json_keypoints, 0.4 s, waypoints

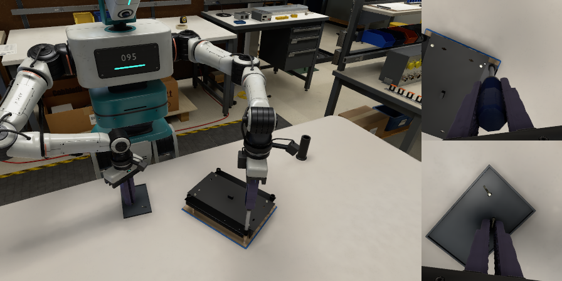R 315 -95 15, 0 0 -100, 47 -88 0, 8. L 625 196 188, 0 0 -100, 87 -50 0, 29. Base. Camera 1091 -165 782, -74 37 -57, 43 90 2
{"right": {"points": [315.1, -94.5, 135.0, 308.8, -82.4, 15.0, 321.9, -107.1, 15.0]}, "left": {"points": [624.9, 195.8, 307.6, 646.4, 183.5, 187.7, 604.3, 207.9, 187.5]}, "base": [0.0, 0.0, 0.000]}

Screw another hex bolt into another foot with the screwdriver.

{"right": {"points": [315.8, -95.2, 133.0, 311.3, -86.6, 13.0, 320.7, -104.3, 13.0]}, "left": {"points": [624.2, 196.2, 303.2, 633.3, 190.7, 183.2, 616.0, 200.8, 183.1]}, "base": [0.1, 0.0, 0.000]}
